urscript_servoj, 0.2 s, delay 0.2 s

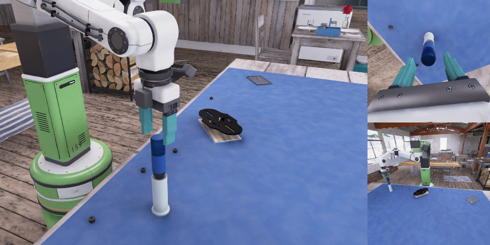R joints 94 108 -107 90 -71 74 -81, 660 -377 235, -1 0 -100, 95 -31 -1, 62. Torso joints 393. Base. Camera 951 -876 557, -37 81 -46, 91 41 0
servoj([1.6379, 1.8892, -1.8672, 1.5787, -1.2423, 1.2905, -1.4146])
rq_move(87)
set_torso([0.393])
set_base([0.000, 0.000, 0.0000])

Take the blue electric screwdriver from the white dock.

servoj([1.6142, 1.8046, -1.9383, 1.5807, -1.3266, 1.2149, -1.3821])
